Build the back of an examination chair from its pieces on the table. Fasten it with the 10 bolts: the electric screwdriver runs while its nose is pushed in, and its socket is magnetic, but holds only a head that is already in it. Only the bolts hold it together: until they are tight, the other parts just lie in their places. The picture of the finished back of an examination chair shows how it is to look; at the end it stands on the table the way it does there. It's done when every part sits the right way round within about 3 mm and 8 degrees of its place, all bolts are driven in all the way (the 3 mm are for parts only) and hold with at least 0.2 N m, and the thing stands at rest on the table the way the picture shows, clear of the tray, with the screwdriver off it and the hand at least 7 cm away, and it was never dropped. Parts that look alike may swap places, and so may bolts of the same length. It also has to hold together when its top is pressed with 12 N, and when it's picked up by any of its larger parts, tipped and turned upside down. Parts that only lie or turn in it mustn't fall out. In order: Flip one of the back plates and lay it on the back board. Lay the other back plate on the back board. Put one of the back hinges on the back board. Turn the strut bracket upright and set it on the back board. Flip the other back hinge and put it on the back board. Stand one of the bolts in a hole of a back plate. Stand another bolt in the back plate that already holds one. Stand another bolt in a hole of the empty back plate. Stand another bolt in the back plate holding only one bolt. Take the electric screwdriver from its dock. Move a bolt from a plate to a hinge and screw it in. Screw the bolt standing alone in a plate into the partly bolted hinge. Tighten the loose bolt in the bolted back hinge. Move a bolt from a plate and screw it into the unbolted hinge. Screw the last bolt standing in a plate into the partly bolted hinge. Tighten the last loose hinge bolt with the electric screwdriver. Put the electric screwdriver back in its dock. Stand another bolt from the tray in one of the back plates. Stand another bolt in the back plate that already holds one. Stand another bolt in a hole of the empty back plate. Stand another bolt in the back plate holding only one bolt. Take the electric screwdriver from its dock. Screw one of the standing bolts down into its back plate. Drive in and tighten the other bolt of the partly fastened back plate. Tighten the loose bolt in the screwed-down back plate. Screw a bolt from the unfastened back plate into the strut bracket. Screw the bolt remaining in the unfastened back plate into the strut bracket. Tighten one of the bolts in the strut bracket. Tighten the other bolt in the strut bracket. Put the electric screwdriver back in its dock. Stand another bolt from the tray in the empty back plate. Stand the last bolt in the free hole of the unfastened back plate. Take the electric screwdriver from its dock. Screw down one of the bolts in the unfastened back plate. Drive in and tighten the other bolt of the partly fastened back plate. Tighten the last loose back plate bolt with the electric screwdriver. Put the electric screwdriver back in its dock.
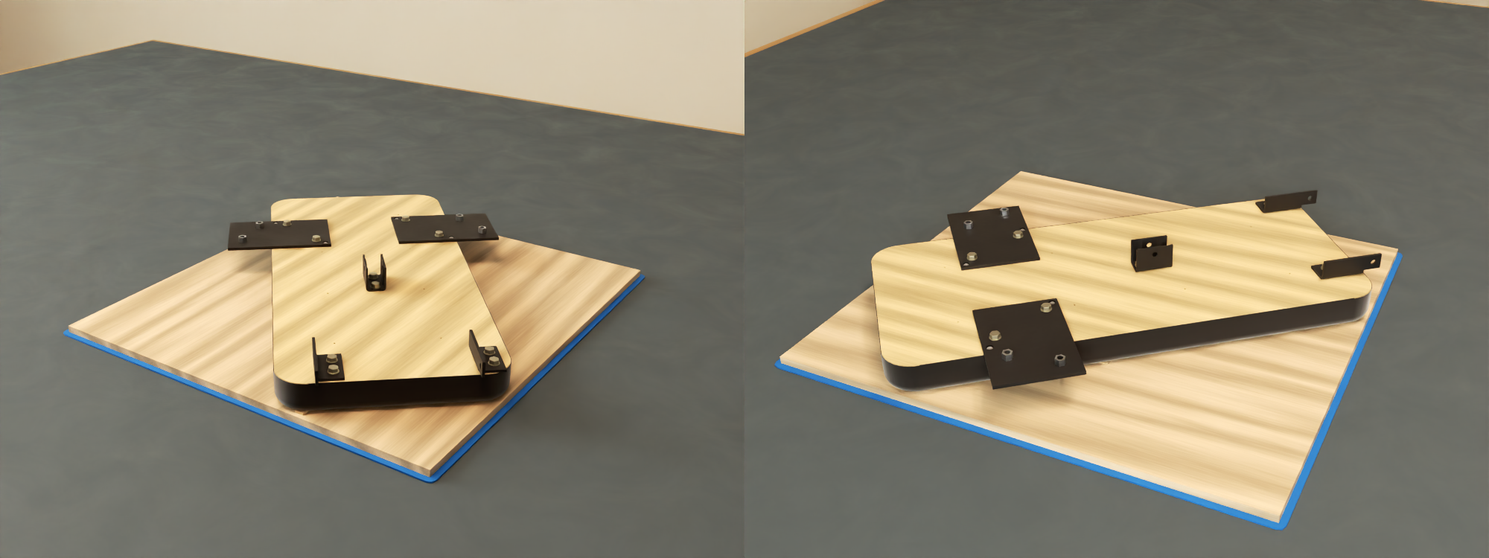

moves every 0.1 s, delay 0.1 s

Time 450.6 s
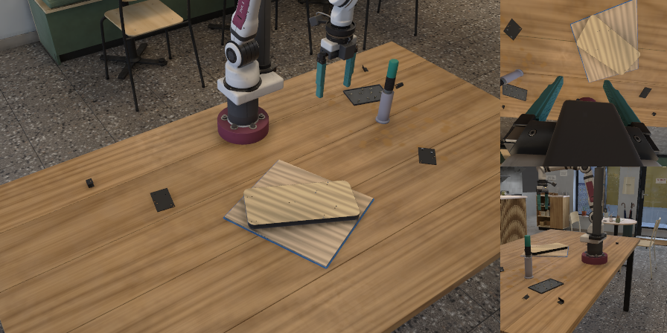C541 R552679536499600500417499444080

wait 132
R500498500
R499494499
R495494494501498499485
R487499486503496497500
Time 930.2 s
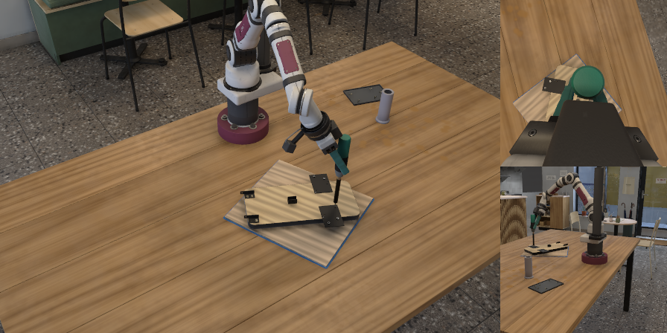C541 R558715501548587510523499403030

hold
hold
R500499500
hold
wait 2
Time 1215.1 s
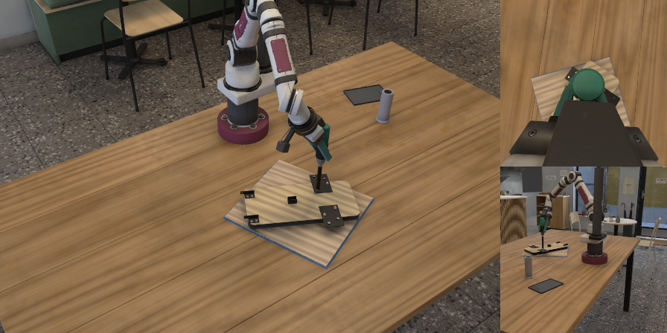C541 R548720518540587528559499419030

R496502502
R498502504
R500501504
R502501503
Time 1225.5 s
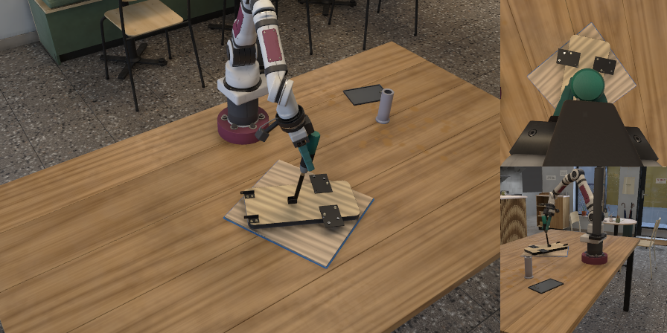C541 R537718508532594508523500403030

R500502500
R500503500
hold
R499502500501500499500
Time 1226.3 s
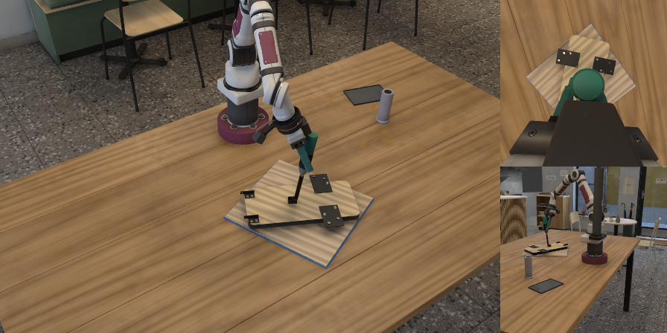C541 R536719507535593508524500403030

R492501501502500493500
R492501501502500494500
R494502500501500496500
hold
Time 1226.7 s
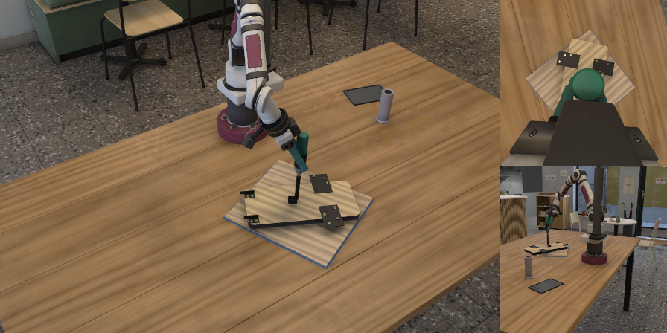C541 R533718507546588509523498403030

hold
hold
hold
hold
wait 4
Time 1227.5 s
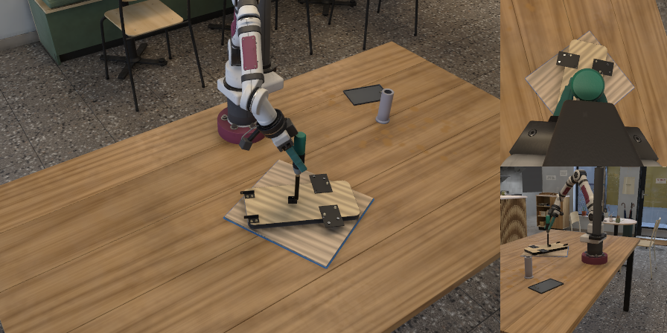C541 R532718507548587509523497403030

R499502500501499501500
R499501501
R498502501
R499504501
R499505501501500501500
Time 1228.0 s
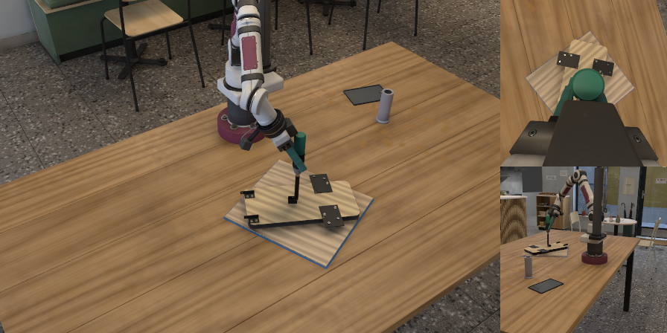C541 R532718507548587510524498403030

R500505501
R500505500
R500502500
R498501501
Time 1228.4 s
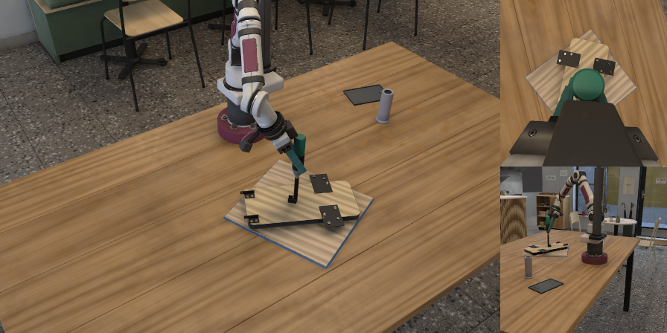C541 R532720507547588511524499403030

hold
R499501502
R500500502
R501500501
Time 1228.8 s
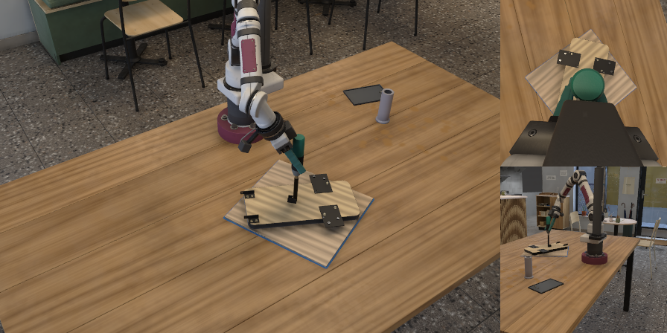C541 R531720507547587510524498403030

R502500500
hold
R500500499
R499500498
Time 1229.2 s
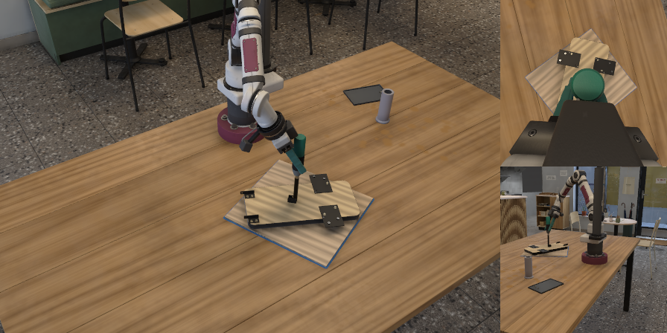C541 R532720507546588510524498403030

hold
R499500500
R499500501
R499501501
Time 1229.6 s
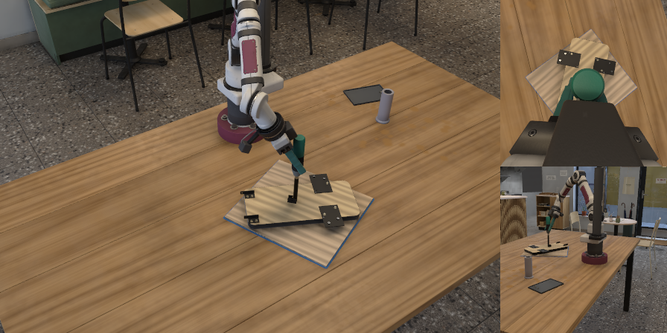C541 R531720507547587511524499403030

R500501501
R501501501
R501501500
hold
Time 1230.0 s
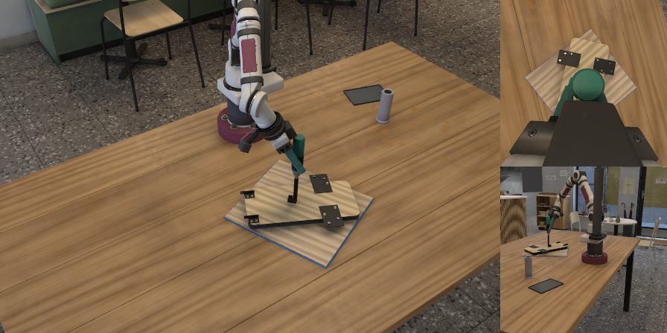C541 R531720507547587510524498403030

hold
R500501500
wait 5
R500502500
R500503500
R500504500
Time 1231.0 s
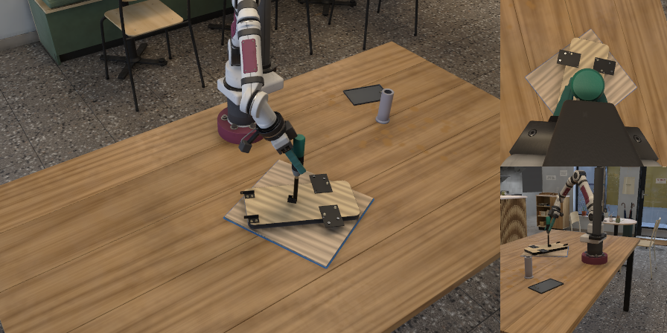C541 R531720507547588510524499403030

R500504500
R500504500
hold
hold
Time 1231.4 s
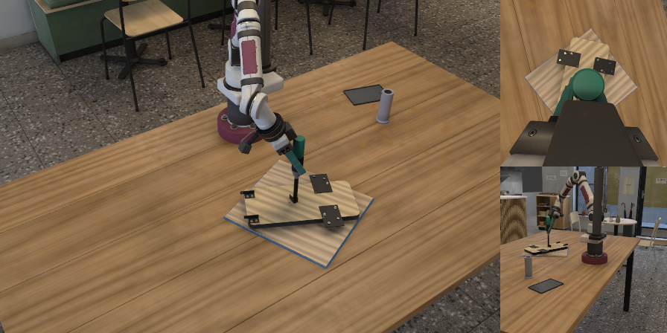C541 R531721507547587510524499403030

hold
hold
hold
hold
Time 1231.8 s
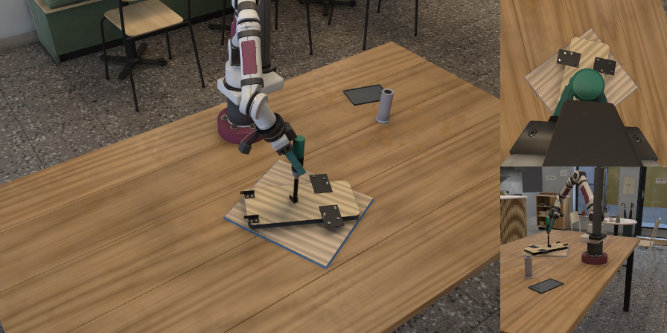C541 R531721507547587511524499403030

hold
hold
hold
hold
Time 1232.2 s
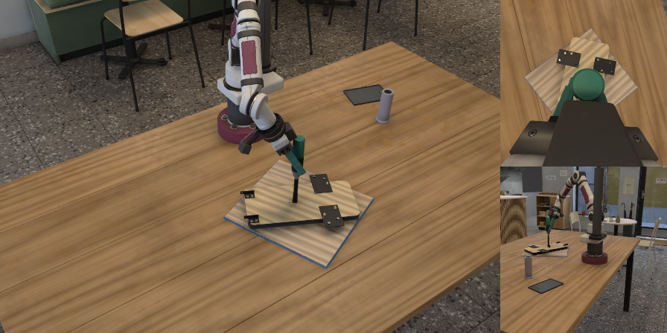C541 R531721507547587510524499403030

hold
hold
hold
R500501501
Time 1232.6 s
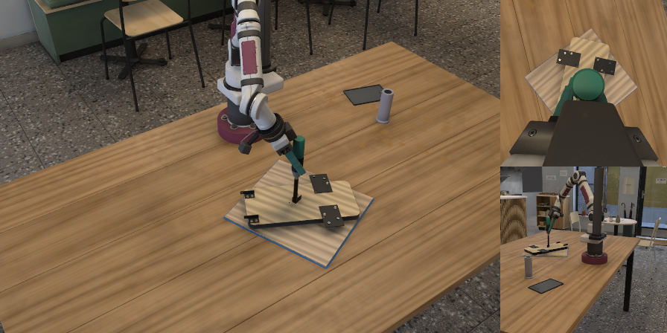C541 R531721507547587511524499403030

R500500501
R500500501
hold
hold
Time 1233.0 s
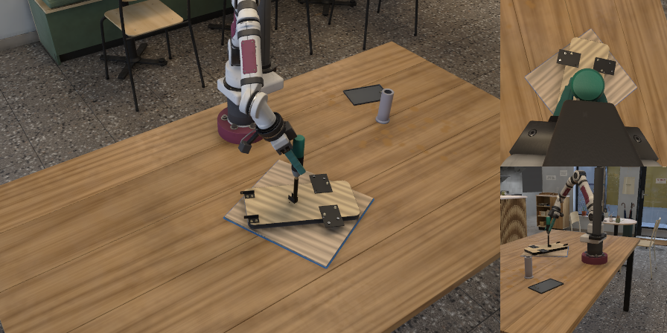C541 R531721507547587510524498403030

hold
hold
hold
hold
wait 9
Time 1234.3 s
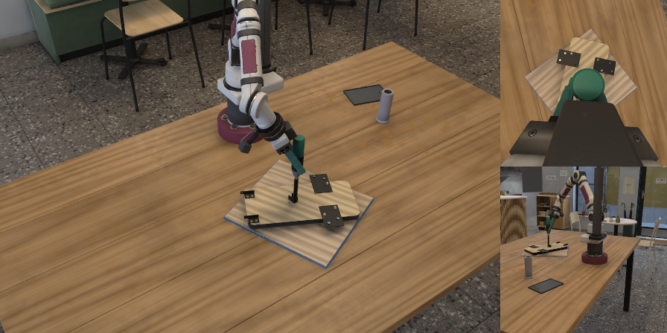C541 R531721507547587510524498403030

hold
hold
hold
hold
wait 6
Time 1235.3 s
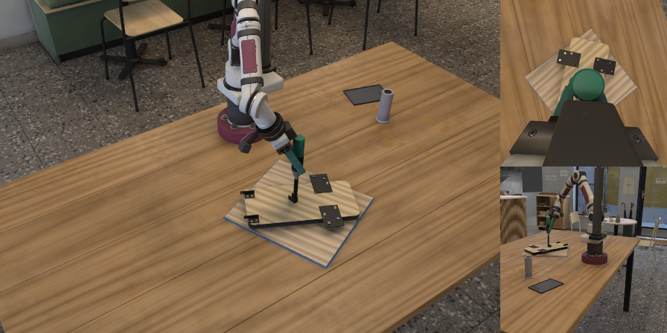C541 R531721507547587510524498403030

hold
hold
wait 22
R500499500
R500496500
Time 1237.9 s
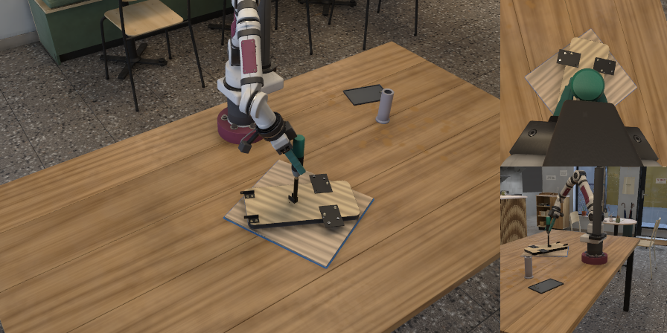C541 R531721507547587510524498403030

R500492500
R500488500
R501487500
R501488499
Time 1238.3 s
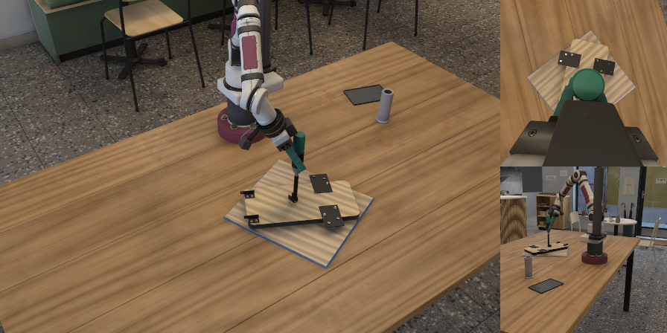C541 R531717507547588510524499403030

R500492500
R499495500
R499497500
hold
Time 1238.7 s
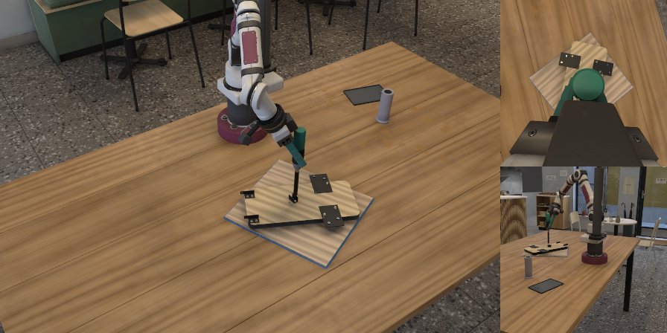C541 R531715507547588510524499403030

hold
hold
hold
hold
R500499500
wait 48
R501499500
R503497501
R506494503
R512493507
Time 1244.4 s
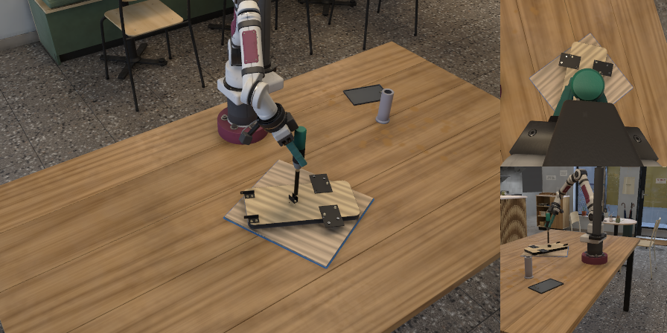C541 R532714508547588510524499403030

R519494512
R527496518
R531498522
R532499523
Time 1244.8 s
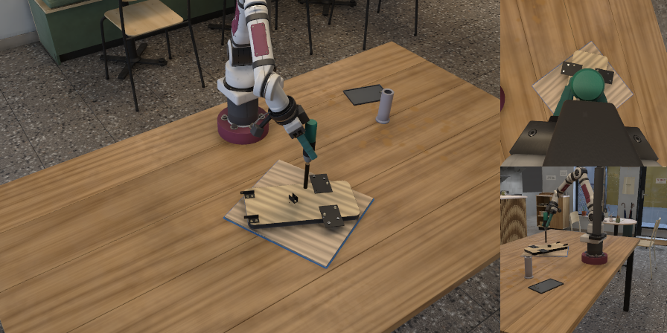C541 R540712513547588510524499403030

R529501522
R522504520
R515506516
R509506510501500499500
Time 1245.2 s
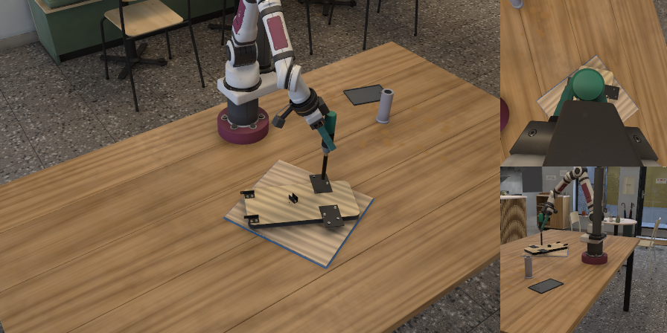C541 R553713522547588510524498403030

R504505505
R502503502
hold
hold
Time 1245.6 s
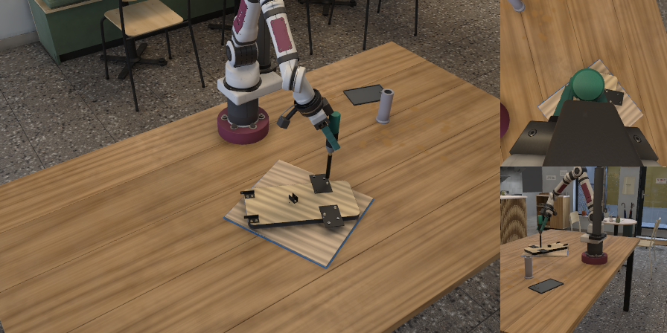C541 R555715525547587511524499403030

hold
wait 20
R500501500
R500503499
R500505500
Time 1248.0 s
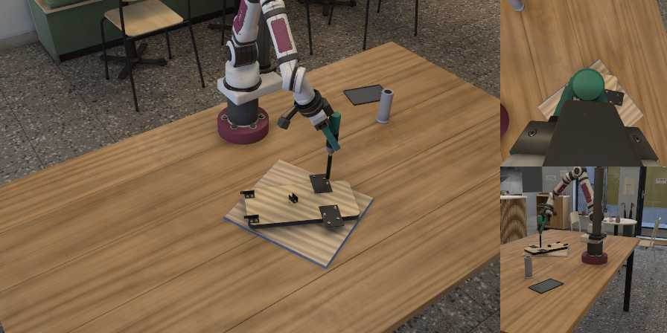C541 R555716525547587511524499403030

R500506500
R500506500
R500505500
R500503500
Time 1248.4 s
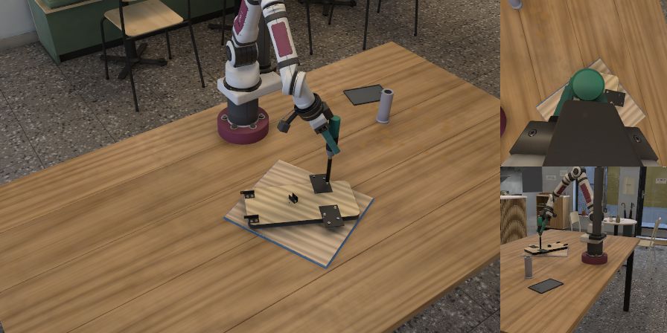C541 R555719525547587511524499403030

R500502500
R500502500
R499502500
hold
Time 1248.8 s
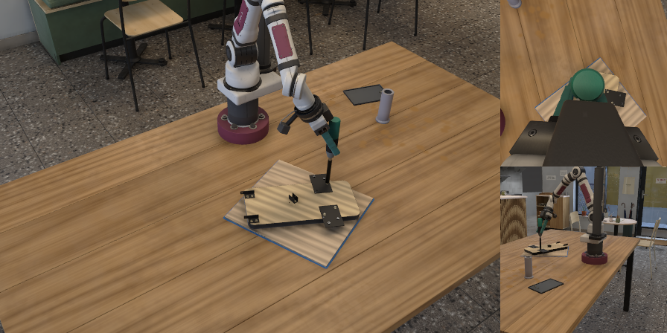C541 R556720525547587511524499403030

R500502502
R501502501
R502501500
R502501499500500500500
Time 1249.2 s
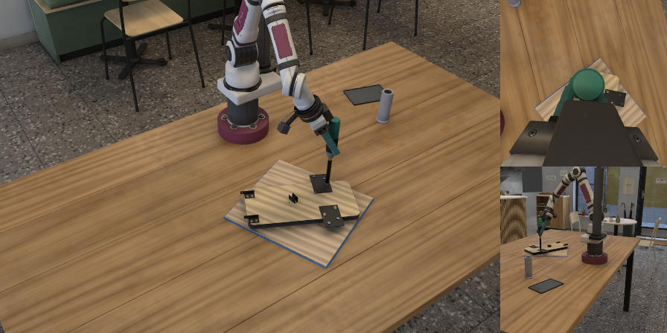C541 R556720525547588510524499403030

R500502498
R499502498
R497500499
R498500500
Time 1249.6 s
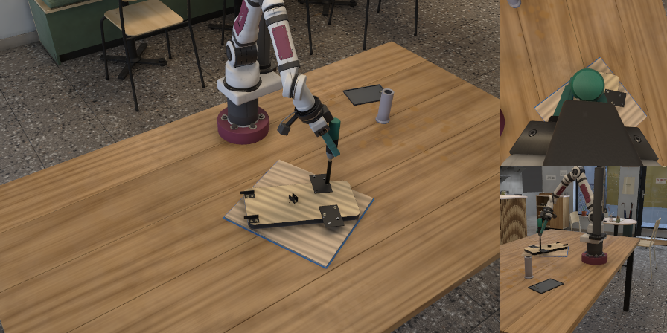C541 R555720524547587511524499403030

R499500502
R500499503
R501499503
R501500501
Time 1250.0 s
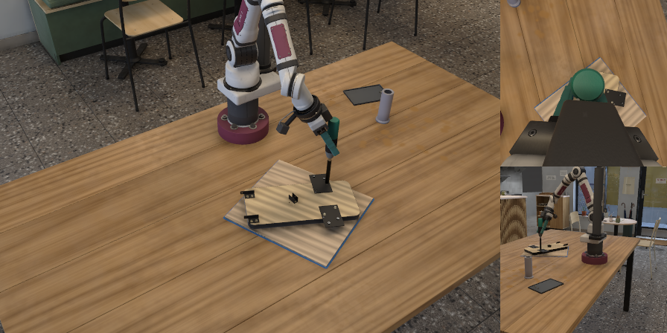C541 R555720525548587510524498403030

R501500499
R500500498
hold
hold
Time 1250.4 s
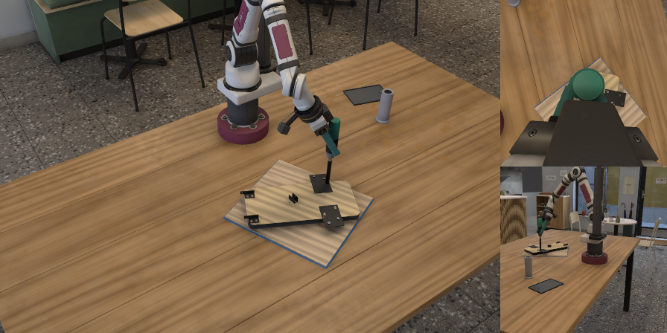C541 R556720525547588510524498403030

hold
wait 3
R500497500
R500494500
R500490499
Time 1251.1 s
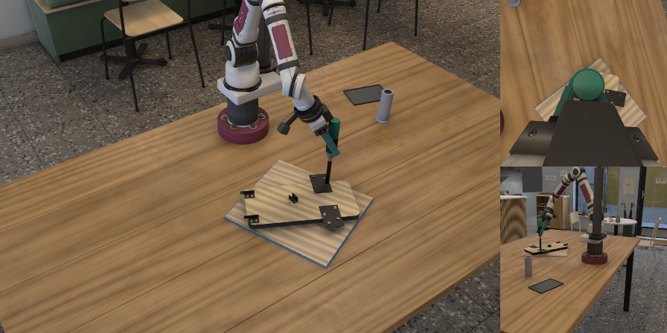C541 R555720525547587510524498403030

R500487499
R500487500
R500490500
R500494500
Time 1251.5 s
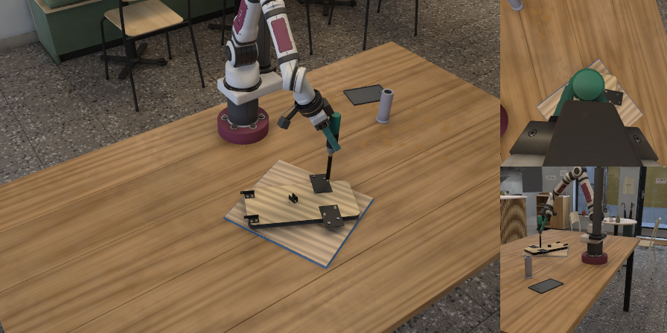C541 R555715525547588510524498403030

hold
R500499500
hold
hold
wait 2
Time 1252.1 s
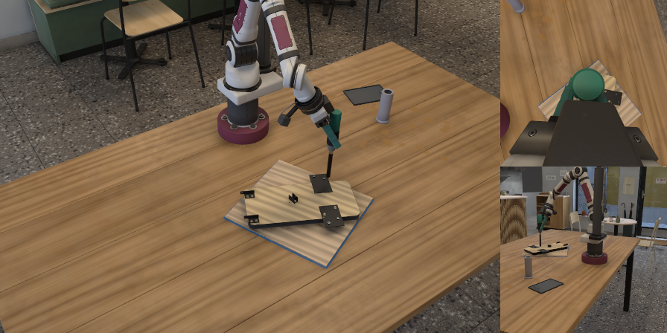C541 R556714525547587510524498403030

hold
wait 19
R500498500
R500494499
R501487499
